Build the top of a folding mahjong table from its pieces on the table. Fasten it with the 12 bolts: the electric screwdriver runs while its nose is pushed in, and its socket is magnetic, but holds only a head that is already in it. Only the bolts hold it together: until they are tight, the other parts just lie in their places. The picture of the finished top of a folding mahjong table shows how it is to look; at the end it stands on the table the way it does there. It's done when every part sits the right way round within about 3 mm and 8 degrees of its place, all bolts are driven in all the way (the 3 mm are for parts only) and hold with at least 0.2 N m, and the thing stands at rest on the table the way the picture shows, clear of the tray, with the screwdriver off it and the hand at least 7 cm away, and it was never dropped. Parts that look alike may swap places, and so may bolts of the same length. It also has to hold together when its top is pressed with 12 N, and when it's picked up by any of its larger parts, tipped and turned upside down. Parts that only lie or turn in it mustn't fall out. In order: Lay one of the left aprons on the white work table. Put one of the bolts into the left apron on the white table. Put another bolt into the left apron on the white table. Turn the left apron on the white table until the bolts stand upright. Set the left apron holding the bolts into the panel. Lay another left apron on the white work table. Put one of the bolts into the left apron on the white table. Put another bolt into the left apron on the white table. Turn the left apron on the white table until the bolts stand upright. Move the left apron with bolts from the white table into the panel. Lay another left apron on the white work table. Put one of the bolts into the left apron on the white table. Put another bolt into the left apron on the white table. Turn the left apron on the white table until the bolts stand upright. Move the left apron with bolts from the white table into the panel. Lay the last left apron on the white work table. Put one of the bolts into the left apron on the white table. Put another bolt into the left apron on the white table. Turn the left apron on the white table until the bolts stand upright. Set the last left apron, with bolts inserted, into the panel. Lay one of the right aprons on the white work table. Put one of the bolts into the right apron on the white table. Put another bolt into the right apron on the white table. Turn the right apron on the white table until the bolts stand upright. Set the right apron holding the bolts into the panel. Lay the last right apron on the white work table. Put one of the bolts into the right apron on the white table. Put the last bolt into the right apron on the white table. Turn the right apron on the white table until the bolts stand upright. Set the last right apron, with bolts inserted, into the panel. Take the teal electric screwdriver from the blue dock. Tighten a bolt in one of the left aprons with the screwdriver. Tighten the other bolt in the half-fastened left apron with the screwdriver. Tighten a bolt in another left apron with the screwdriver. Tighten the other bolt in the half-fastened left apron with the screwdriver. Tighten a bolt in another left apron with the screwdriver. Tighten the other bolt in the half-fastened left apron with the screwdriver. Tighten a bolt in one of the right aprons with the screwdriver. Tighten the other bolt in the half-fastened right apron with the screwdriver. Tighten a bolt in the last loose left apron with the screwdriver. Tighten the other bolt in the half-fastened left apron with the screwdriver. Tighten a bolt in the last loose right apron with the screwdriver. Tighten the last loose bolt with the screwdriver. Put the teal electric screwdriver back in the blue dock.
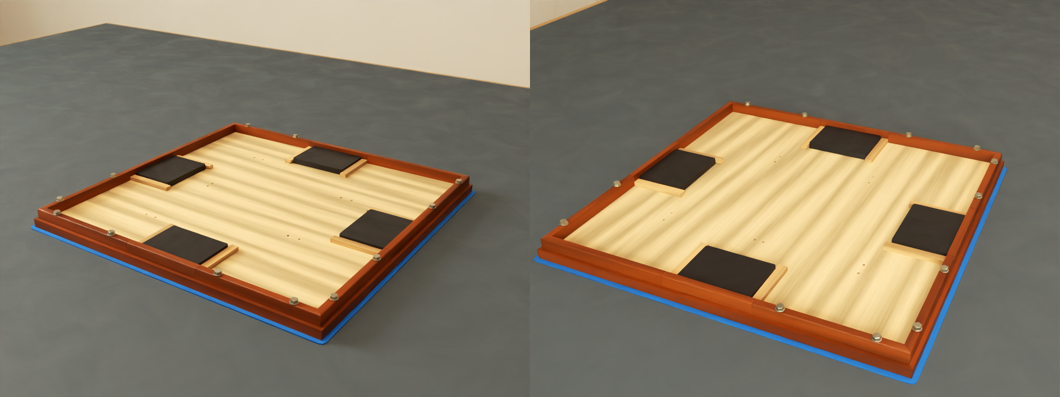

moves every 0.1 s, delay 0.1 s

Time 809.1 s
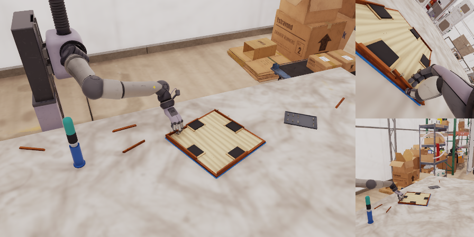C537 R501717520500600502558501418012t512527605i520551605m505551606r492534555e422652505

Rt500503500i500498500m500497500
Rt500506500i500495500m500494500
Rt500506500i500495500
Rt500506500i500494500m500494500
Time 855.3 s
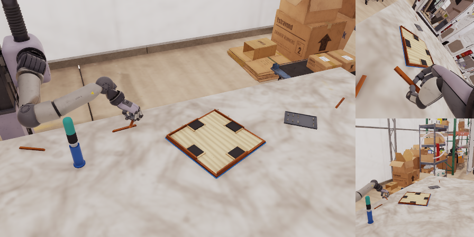C537 R456697511499600501600501491000t514531590i515549591m506538553r492536547e366668481

R503497514500478500500
R503496513501478500500
R502496513501477499500
R502496514501477499500
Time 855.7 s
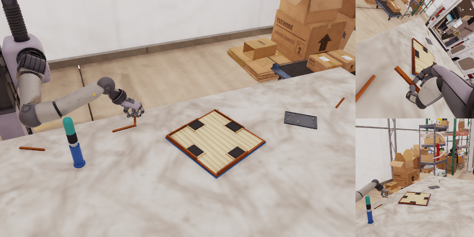C537 R457696516499600501598501518000t515530590i515549591m506538553r492536547e367668481

R502497514500478500500
R503497514500478500500
R503497514500478500500
R503497514500478500500
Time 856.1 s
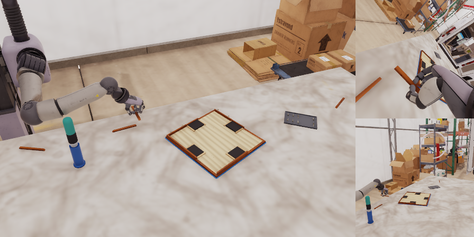C537 R458695520499600501590500543000t515530590i515549591m506538553r492536547e369665482

R502497514500478500500
R502497514500478500500
R502497514500477500500
R503496514500477500500t501505498
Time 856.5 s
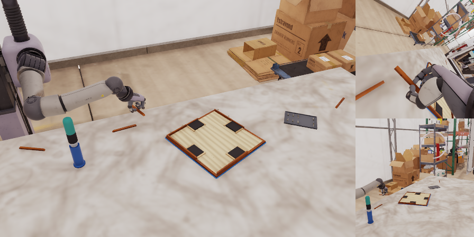C537 R459694525499600501575500566000t515530590i515549591m506538553r492536547e373660483

R503496514500477500500
R502496514500478500500
R502497514500478500500
R502497514500478500500
